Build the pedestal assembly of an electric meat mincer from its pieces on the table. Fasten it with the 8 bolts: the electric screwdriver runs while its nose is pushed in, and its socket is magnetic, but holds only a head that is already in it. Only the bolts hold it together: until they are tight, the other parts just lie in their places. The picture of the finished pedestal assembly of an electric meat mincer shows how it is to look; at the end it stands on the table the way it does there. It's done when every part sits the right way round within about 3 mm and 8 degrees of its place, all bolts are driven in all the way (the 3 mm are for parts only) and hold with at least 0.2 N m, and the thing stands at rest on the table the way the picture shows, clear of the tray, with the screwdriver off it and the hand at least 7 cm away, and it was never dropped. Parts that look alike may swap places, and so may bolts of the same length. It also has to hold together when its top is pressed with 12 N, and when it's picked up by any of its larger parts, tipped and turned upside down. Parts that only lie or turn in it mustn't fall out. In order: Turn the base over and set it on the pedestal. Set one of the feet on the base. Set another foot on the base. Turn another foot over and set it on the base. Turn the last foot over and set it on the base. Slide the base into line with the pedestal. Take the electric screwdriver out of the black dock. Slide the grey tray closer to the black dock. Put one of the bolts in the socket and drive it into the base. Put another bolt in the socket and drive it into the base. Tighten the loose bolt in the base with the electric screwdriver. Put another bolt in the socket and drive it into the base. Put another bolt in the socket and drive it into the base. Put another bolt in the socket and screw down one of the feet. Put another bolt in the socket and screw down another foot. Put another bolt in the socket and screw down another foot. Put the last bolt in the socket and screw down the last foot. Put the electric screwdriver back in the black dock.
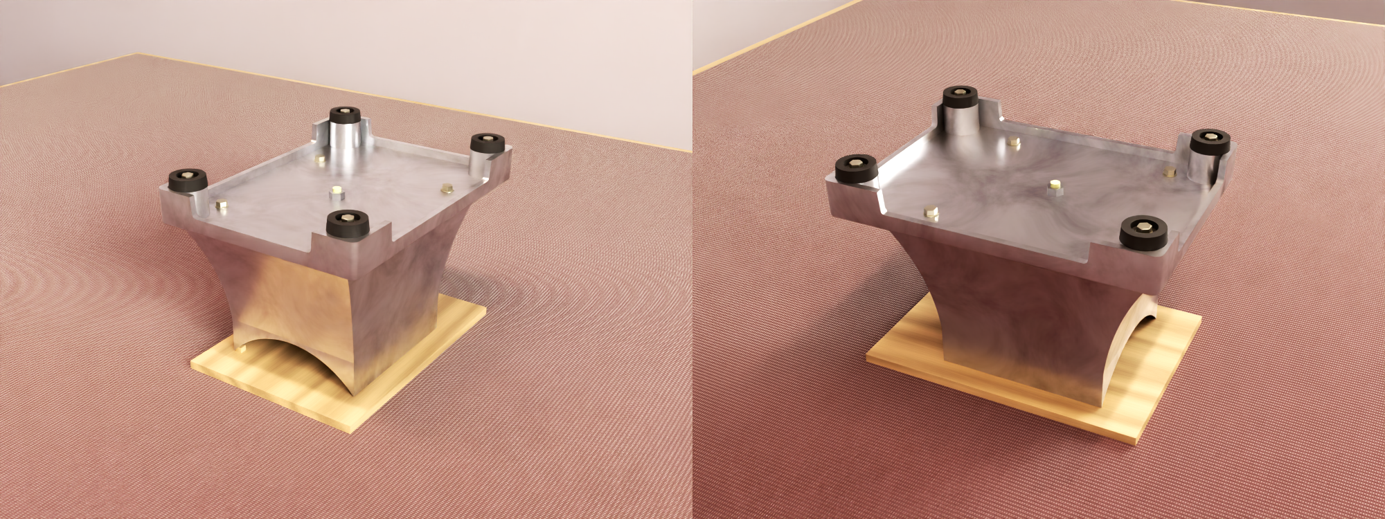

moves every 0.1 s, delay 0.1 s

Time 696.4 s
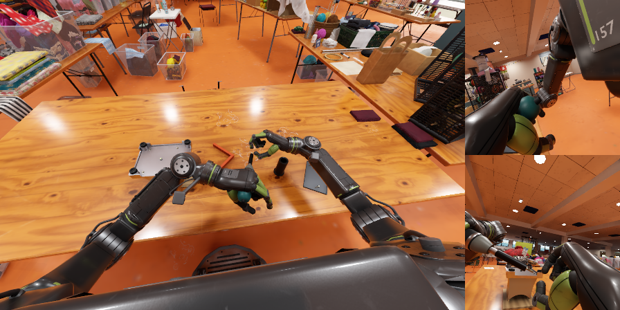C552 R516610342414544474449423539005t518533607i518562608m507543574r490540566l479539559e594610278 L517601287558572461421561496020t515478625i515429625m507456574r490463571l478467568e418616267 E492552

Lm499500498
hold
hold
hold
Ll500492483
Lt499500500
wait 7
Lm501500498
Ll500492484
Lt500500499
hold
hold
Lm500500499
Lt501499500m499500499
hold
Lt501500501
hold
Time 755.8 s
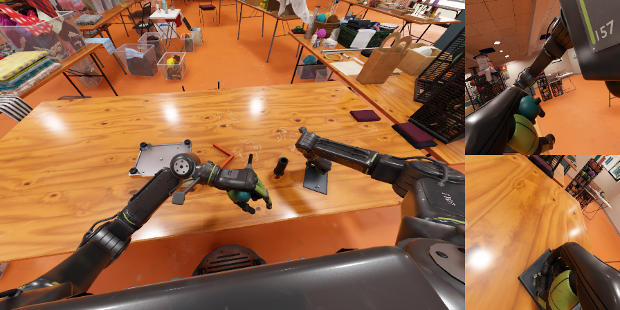C552 R593654351501600500600499497000t518540603i520554605m507543571r490540562l479539556e609579293 L517601287558571460421561495019t515477624i515429625m506457574r491463571l479467568e416615267 E492552

Rt500501501i499497500m500500497r500500497l500500498 Lt499500500
R499502498t500498502i499500501m500501498r500501498l500501499
Rm500501500r499501500 Lt500501500
Rm500500501r499501501l500501501
Rt500503499i500498500 Lr499495489
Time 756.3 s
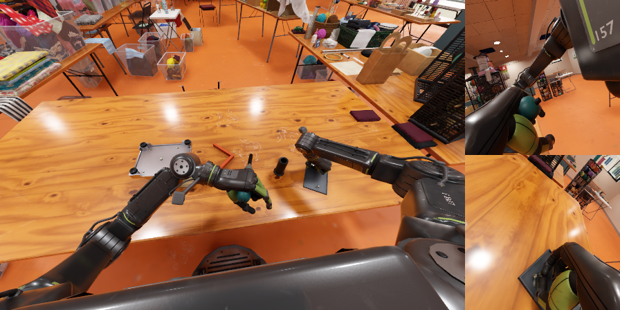C552 R593653351501600500600499497000t518539604i519554605m507544567r491541559l479540554e609579293 L517601287558571460421561495019t515477624i515429625m506457574r490463571l479467568e416615267 E492552

Rl500500501 Lm500499499
Rt500504499i500497500
Ri501496499
Rt501505498m500501499l500500499 Lm500500498
Rt501506497i501495498r500501499 Lr500494489
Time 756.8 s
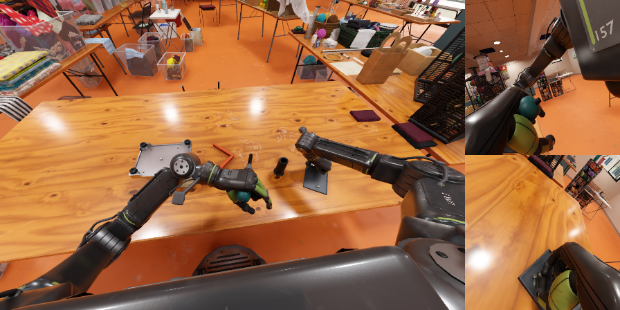C552 R593653351501600500600499497000t518539605i519554606m507543568r490541560l478540555e609579293 L517601287558571460421561495021t515478624i515428625m506456575r490463571l478467568e416615267 E492552

Rt501507497e492539481 Lt500499500
Ri501494498m500500499r500501498l501500499 Lt500499501
Rt501507497i501493497
R502502497499500500500t501508496i501492496m500500498l500501499
R501500498499499501500r500500499l500501499
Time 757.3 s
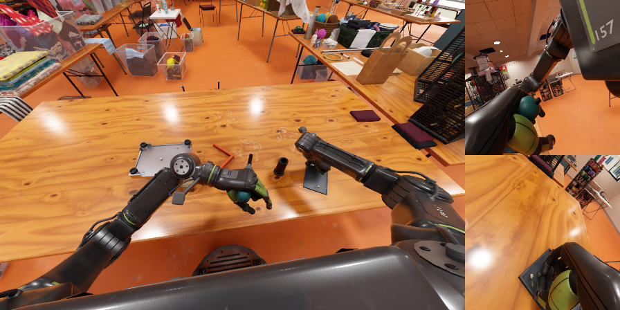C552 R593653351501600500600499497000t518540605i520554606m507544566r490542559l479540553e607589288 L517602287558571460421562495020t515478625i515428625m506456574r491463571l479467568e416615267 E492552

Rt501509495r500500499
R500499498t501510495i501491495m500500499r500501498l500500499
R500497498t501510495 Lt500499499
R500495499t501508496i501492495m500501499
R499492499t501504498i501494497
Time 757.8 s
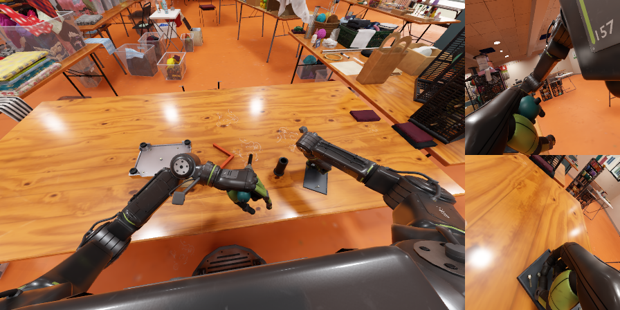C552 R593653351500600499600500498000t518541604i519554607m507544564r490543557l478541552e608588288 L517602287558571460421561495020t515478625i515428625m506456574r491463571l479467568e416615267 E492552

R498488500t501505498m500500501r500499501l501500501
R499485500i501494496
R500481500t500507497i501492496
R499474500t501508496i502492495
R498466500t501509496i502491494 Lt500499500
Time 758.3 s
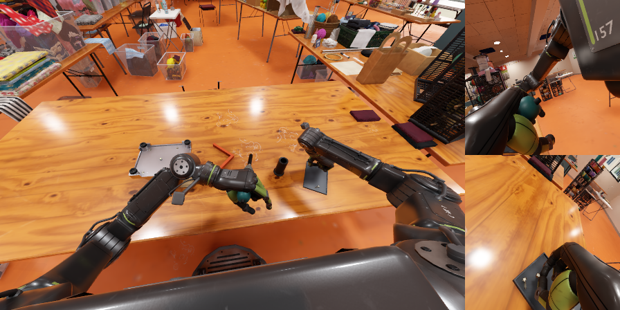C552 R593647351500600499600500498000t518540605i519553607m507545565r490542558l479541552e609586288 L516601287558571460421561495020t515477624i515428625m506456574r491463571l479467568e416615267 E492552

R495461500500495501500t501510495i500490494
R491462500500490502500t502508496i498492495 Lr499495489
R488471500500486502500t502504498i499495496
R485481501501483502500t503502499i500496497m500499502r500500501l500499501
R483487502501482503500m500499503r500499502l500499502
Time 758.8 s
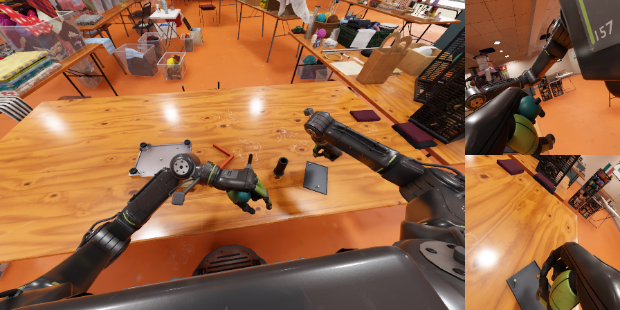C552 R590629351498600499599503511000t516541605i519553607m507545565r490542558l479541552e612580288 L516602287558571460421561495019t515477624i515428625m506456574r490463571l478467568e416615267 E492552

R483489502501482503500t501504499i501495497r500499502e506491498 Lt501500500
R484490502501482503500
R486490502500482503500t500505498i501494496
R485490502500482503500t501505497i502493495
R484491501500482503500t501506497m500500499 Lt499501500
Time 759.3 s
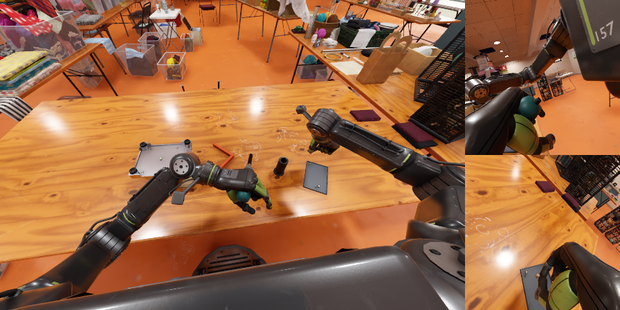C552 R582624353493600499591507541000t518540606i519554608m507544567r490541560l478540554e615576286 L516601287558571460421561495020t516477624i515428625m506456574r490463571l478467568e416615267 E492552

R484491501499482503500i501492495r500501499l501500499
R483491501499482503500t501507496i500491494
R482492501499482503500t501508496m500501499l500501499
R482492501498481503500i501490493r500500499l500501499
R484493501497482502500t501509495m500501498
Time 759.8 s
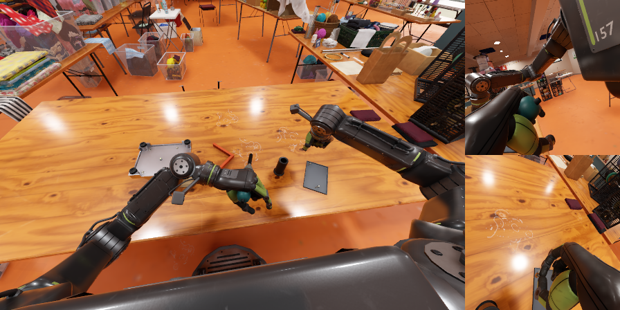C552 R572619354488599493569513571000t518540606i521553608m507544566r490542559l479540553e616574286 L516601287558571460421561495021t515478624i515428625m506456574r490463571l478467568e416615267 E492552

R484493499497482502500i499490492r500500498l500500499 Lt500499500
R484493499497482503500t501510494i499489492r500501498
R484493500497482503500t502511494i500489491m500500499
R484494500496483503500i501488491m500500499l500501499
R483495500496483503500m500500499
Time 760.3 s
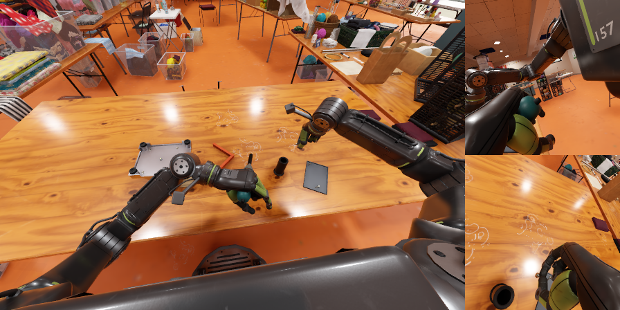C552 R565616354488598484543519588000t517541606i520553608m507545564r490542557l478541552e616573287 L516601287558571460421561495020t515478624i515428625m506456574r490463571l478467568e416615267 E492552

R483495499496482504500
R483495498496482504500m500500499e496497506
R483495498496483504500r499500499 Lr500494489
R483495499495483503500
R483495499495483504500
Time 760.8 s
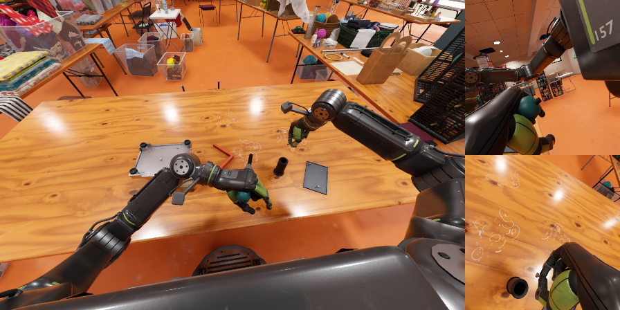C552 R556615354489596473510529595000t517541606i519553608m507545563r490543556l478542551e613573290 L516601287558571460421561495020t515478624i515428625m506456574r490463571l478467568e416615267 E492552

R482496499495483504500
R483496498494483504500
R482497498494483504500
R483498499495483504500 Lt500500501
R483498499495483505500 Lr499495489
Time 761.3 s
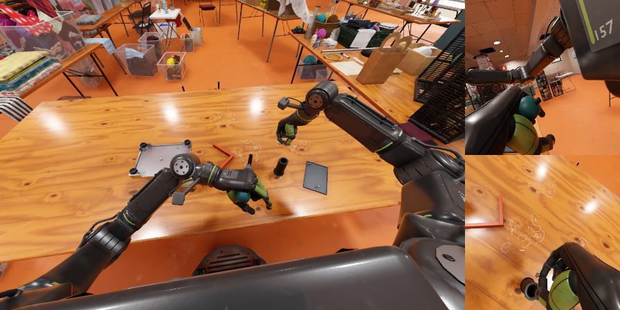C552 R547613353493591459477538590000t517541606i519553608m507545563r489543556l478542551e607574297 L517602287558571460421561495020t515478624i515428625m506456574r491463571l479467568e416615267 E492552

R484498498494484505500
R484498497494484505500
R483498497494484505500
R483497497494483506500 Lt500499499
R483498497494483506500 Lt500498499
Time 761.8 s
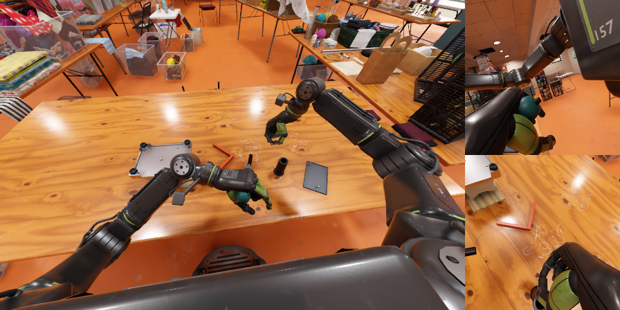C552 R538612352500585448445544571000t517541606i519553608m507545563r489543556l478542551e599576303 L517602287558571460421561495021t515478625i515428625m506456574r490463571l479467568e416615267 E492552

R483499497494484506500
R483500496494485507500
R482499495494484507500
R483499495494484507500
R483499496494485507500t502510495
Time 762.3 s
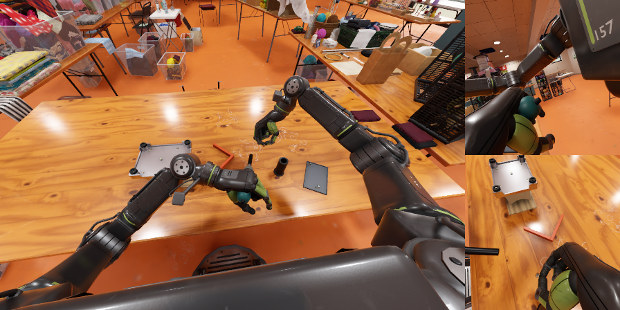C552 R529612350508579439421542545000t517541606i519553608m507545563r489543556l478542551e588578310 L517602287558571460421561495019t515477624i515428625m506456574r490463571l478467568e416615267 E492552

R482500496494484506500 Lm501499499
R482500495494484506500 Lt500501500
R482499493494485507500
R484498491494485507500
R488495485495489504500i503488490e491497504
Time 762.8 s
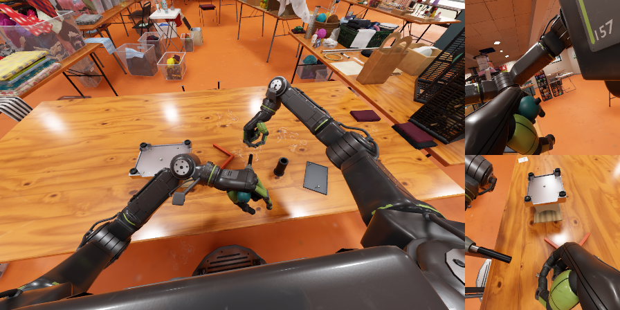C552 R521612348516573434408536517000t517541606i519553608m507545563r489543556l478542551e575579315 L517602287558571460421561495020t515478624i515428625m507456575r490463571l479467568e416615266 E492552

R491493480497494502500e506496500 Lm500500498
R495492481
R497494485
R498497492 Lm499500498
Lt500499500
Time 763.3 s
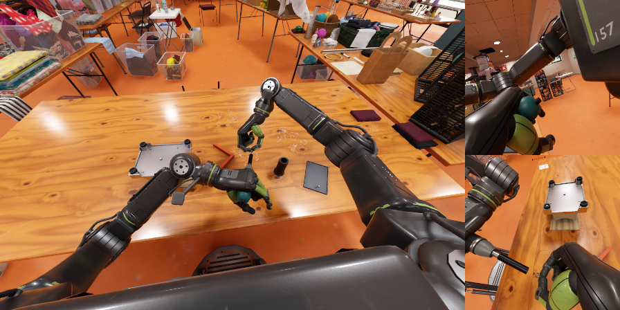C552 R517609340521570432405531502000t517541606i519553608m507545563r489543556l478542551e575578316 L517601287558571460421561495021t515478624i515429625m507456574r490463571l479467568e416615267 E492552

Lr500495489
hold
hold
Lt501500500
Lm500501498
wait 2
Ri503487490
Lm500500499
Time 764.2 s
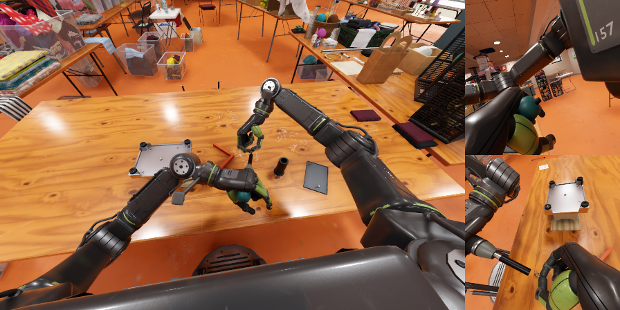C552 R516609339521570432405531502000t517541606i519553608m507545563r489543556l478542551e575578315 L517601287558571460421562495020t516478624i515429625m506457574r491463571l479467568e417615267 E492552

Lt499499500
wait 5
Lt500500501
Lr499495489
hold
hold
Lt500499499m500499498
Ri503487489
hold
hold
Rt502510496
hold
Lm500500499
Ll499493484
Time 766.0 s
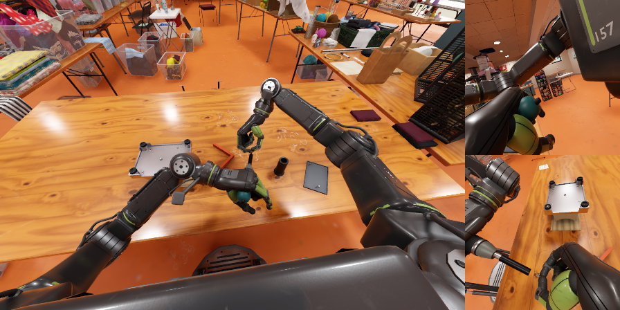C552 R516609339521570432405531502000t518541606i519553608m507545563r489543556l478542551e575578315 L517601287558571460421561495020t515477624i515429625m506456574r490463571l478467568e417615267 E492552

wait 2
R500498497t501509496
R500497494 Ll500492484
R500496493500500501500
R499496494 Lt501500500m500500498
R499497496
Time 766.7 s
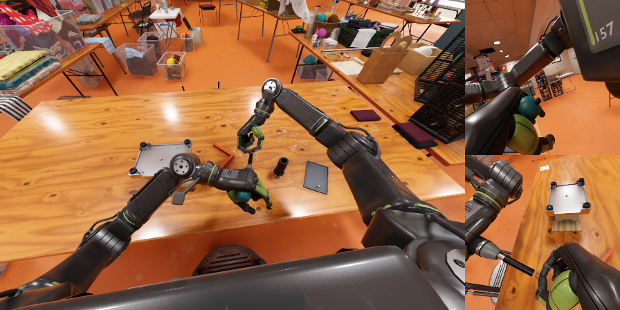C552 R516608337521570432405530502000t518541606i519553608m507545563r489543556l478542551e577578315 L517601287558571460421562495020t515477624i515429625m506456575r490463571l478467568e417615267 E492552

R499498496
R499498496 Lr500495488
R499499496
R499499496
R499500496 Lt499500500
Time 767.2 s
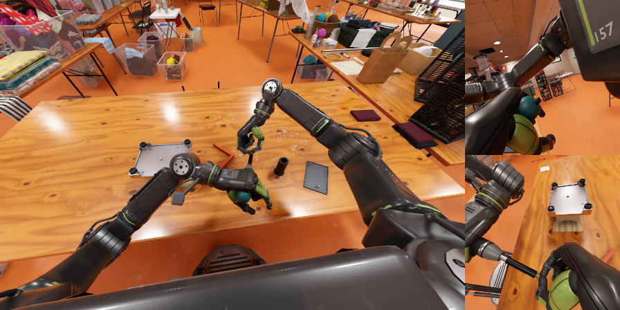C552 R516608336520570432405530502000t517541606i519553608m507545563r489543556l478542551e578579314 L517601287558571461421562495020t516478624i515429625m506456574r491463571l479467568e416615267 E492552

hold
R499500496
R499500497
R499500497
R499500498501501501500 Lr499495489
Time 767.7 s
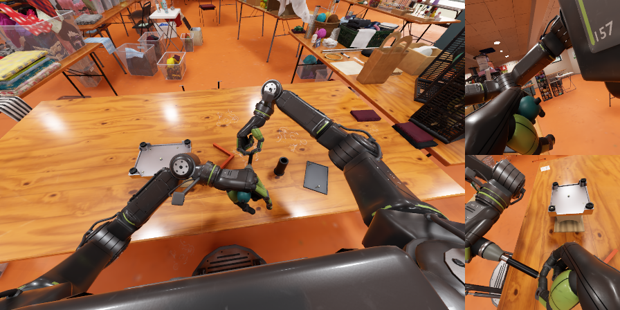C552 R516608335520570432405530502000t517541606i519553608m507545563r489543556l478542551e578579314 L517601287558571461421561495020t515478624i515429625m506456574r491463571l479467568e416615267 E492552

R500500498503502505500
R500499498505504509500 Ll500492484
R500498498507506513500
R501498498508507515500
R501498497508508516500
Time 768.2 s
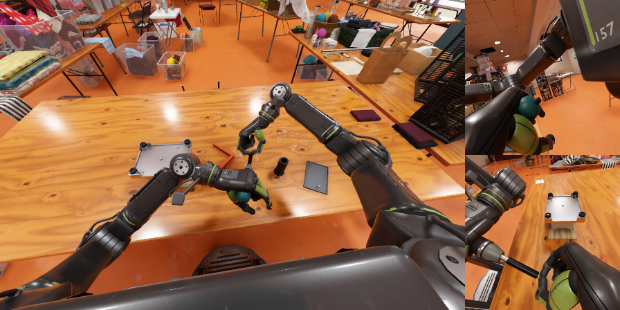C552 R515608335505578437402515511000t517541606i519553608m507545563r489543556l478542551e584582310 L517601287558571460421561495020t515478624i515429625m506456574r490463571l479467568e416615267 E492552

R501498497507508516500 Lt500501500
R501497498506508516500
R501498498505507517500
R501499497504506517500i503487488e516512478 Lr500494489
R501499497504506517500 Lt500499500m500500499
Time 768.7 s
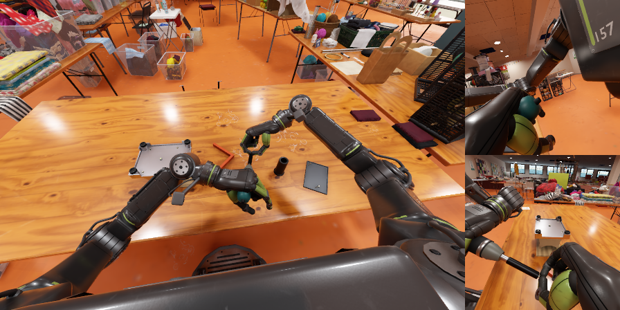C552 R515608335472581448405483525000t517541606i519553608m507545563r489543556l478542551e595589300 L517601287558571460421561495021t515479624i515429625m506456574r490463571l479467568e416615267 E492552

R500499497504507517500
R500500497503507518500
R500499497503506518500
R500499497504506517500 Lr499495489
R500500497504506517500
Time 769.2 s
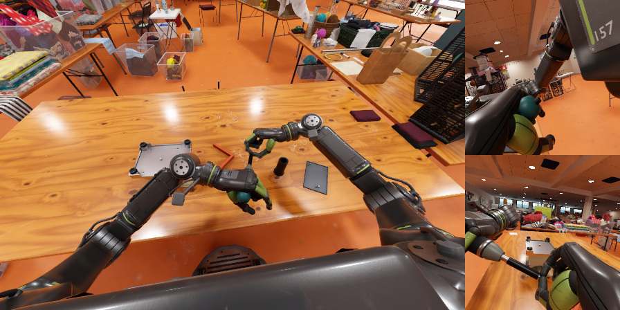C552 R514608335442570458419452534000t517540606i519553607m507545563r489543556l478542551e600597288 L517601287558571460421561495020t515478624i515429625m506456574r491463571l479467568e416615267 E492552

R500501497504506517500
R499501497503506517500t502509496
R499500498503506517500t502512493i501492496
R499500498503506517500e490518482
R499500497503504512500
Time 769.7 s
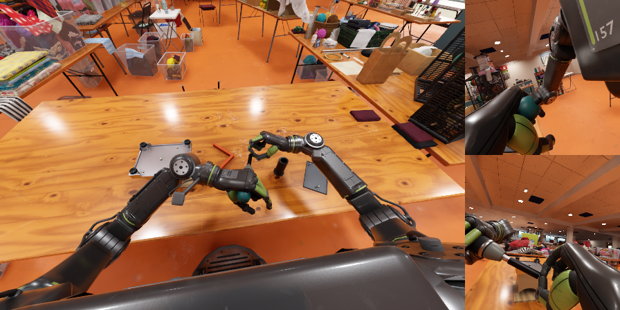C552 R514607336419550471442428538000t518543605i520551606m507545563r489543556l478542551e598607277 L517601287558571461421561495020t515478624i515429625m506456575r490463571l479467568e416615267 E492552

R499499497502502506500t501508495i500492496 Ll499493484
R498499498t501505497i500495498m500500501r500500501 Lt501499501
Rt500502498i498498499m500499503r500499502l501499502
Rt500503499m500499504r500499503l501499503
Rt501504498i500497499m500499504r500499503l501499503 Lt500499500l500492484
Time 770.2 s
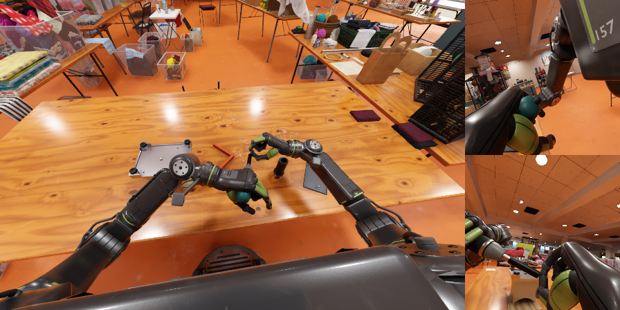C552 R514607336414543474450422538000t517542606i520551607m507544565r490542557l478541552e596611273 L517601287558571461421561495020t515478625i515429625m506456575r490463571l478467568e416615267 E492552

hold
Rt502505497i501495498
Rt501503498i500497499
Rr500500501 Lt499499499
Rt501504498m499500501
Rt502505497i501497498 Lm500500498
Ri501496498
Rt502506497m500500499r500500499
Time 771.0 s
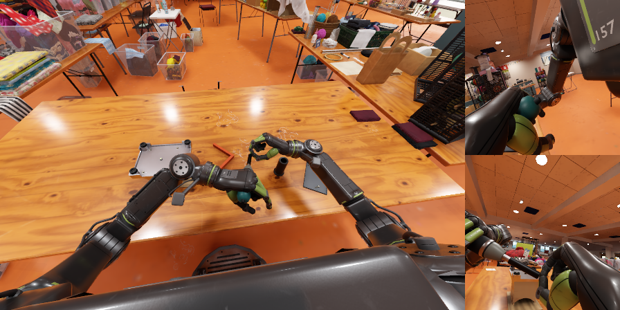C552 R514607336414543474450422538000t517542606i520551607m506543569r490541561l479541555e596611273 L517601287558571461421561494019t515477624i515429625m506456574r490463571l479467568e416615267 E492552

Rt502507496i501495497
Rt501506497l500500499 Lt500501500
Rt501503498i500497499
Rm500500501r500500501l500500501
hold
Rt501505498i500497498 Ll500492484
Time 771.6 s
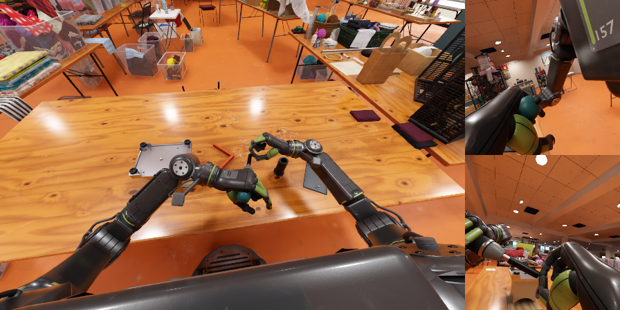C552 R514607336414543474450422538000t517542606i520550607m506543568r490541560l478541554e596611273 L517601287558571461421561494020t515478624i515429625m506456574r490463571l479467568e416615267 E492552

Rt501506497i500496498 Lm499499498
Rr500500499l501500499 Lt501500500
Rt502507496i501495497m500501499
hold
R499499498t502504497i501498498m500500501r500500501l500500501 Lm500500498
Rt501497500i499504500m500500502r500499503
R499499499t500491500i498510500m500500506r501498504l500500502
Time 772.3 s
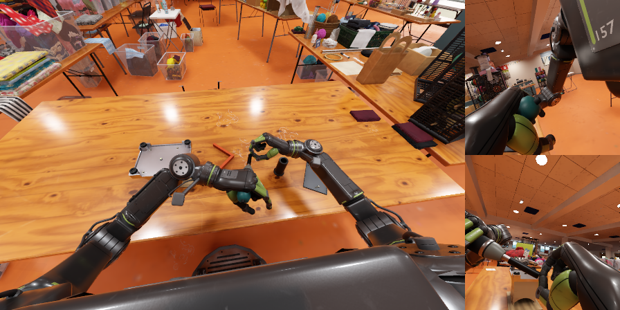C552 R514607336414543474450422538000t517542606i520551607m506544568r490541561l479540555e596611273 L517601287558571461421561494020t515478624i515429625m506456574r490463571l479467568e416615267 E492552

R499499499t500491501i498510501 Lm501500498l499493484
R500500501i499508501m500500502r500500502l500500502 Lt500499500
R501501504i499503501m500500501r500501502l500499503
R501502508i500500501
R501503510i500499500r500500501 Ll500492484
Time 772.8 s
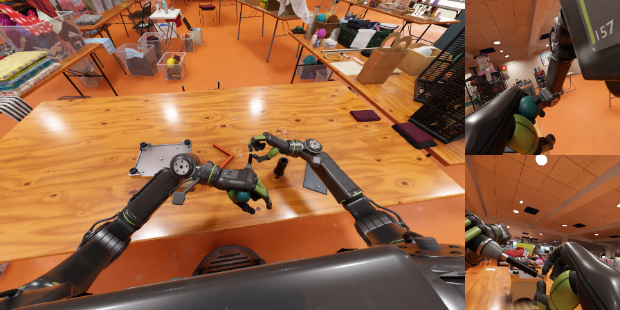C552 R514608337414543474450422538005t517533607i518562608m506544573r490540565l479540559e596611274 L517601287558571460421561495020t515478624i515429625m507456574r490463571l478467568e416615267 E492552

R501503511 Lm500500499
R501504509 Lt499500500
R501502505
R500500501
hold
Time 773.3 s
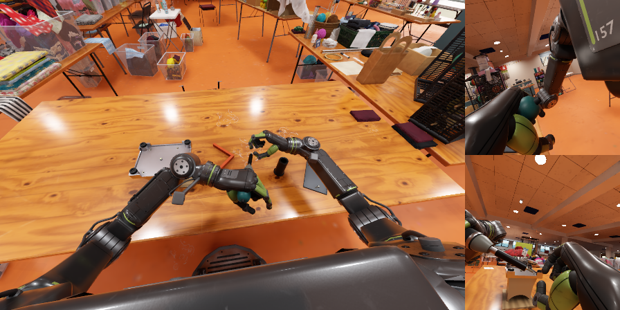C552 R515610342414543474449422538004t517533607i518561608m506544574r490540566l479539559e593611278 L517601287558571460421561495020t515477624i515429625m506456574r490463571l479467568e416615267 E492552

Lm499500498
Lt500500501
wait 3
Ll500492484
hold
Lt501499499m500500498
hold
Lm501500498
hold
Lt500499500
hold
hold
Lm500500499
hold
hold
Lt499500500
hold
Lm499500498
hold
Lt500501500
Ll499493484
hold
hold
Lt501500500r500494489l500492484
hold
Lm501499499
Lt500499500
